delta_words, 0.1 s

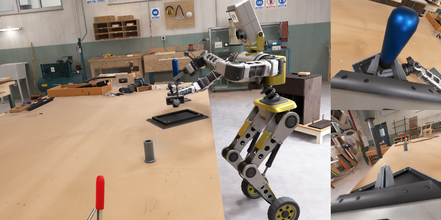R 38 422 1700, 13 0 -99, -99 0 -13, 2. L 43 267 1699, -83 52 18, 22 0 98, 34. Base. Camera 521, -2 26 97, 100 8 0

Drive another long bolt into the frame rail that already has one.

R up 1 tipaway 0 open 2 L up 1 tipaway 0 close 10 B500500500
